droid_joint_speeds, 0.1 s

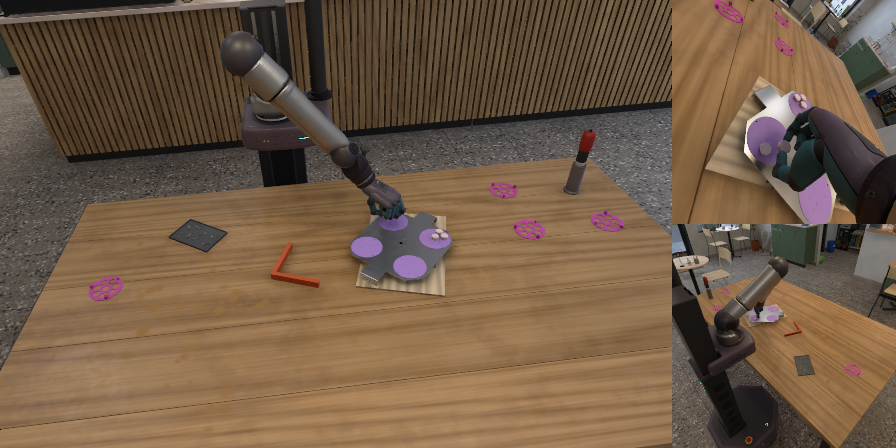R joints 7 58 46 114 46 -11 -101, 416 300 49, 0 0 -100, 40 91 0, 7, tips 18 31 107, 18 62 107, 6 44 65, -10 42 58, -22 41 53. Torso joints 681. Base. Camera 1453 87 877, -78 5 -62, 10 99 -4

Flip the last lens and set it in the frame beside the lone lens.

[0.03, 0.12, 0.02, -0.02, -0.08, -0.07, -0.01, 0.96, 0.000, 0.000, 0.000, 0.000, 0.000, 0.000, 0.000, 0.000, 0.000, 0.000, 0.000, 0.000, 0.000, 0.000, 0.000, 0.000, 0.000, 0.000, 0.00]
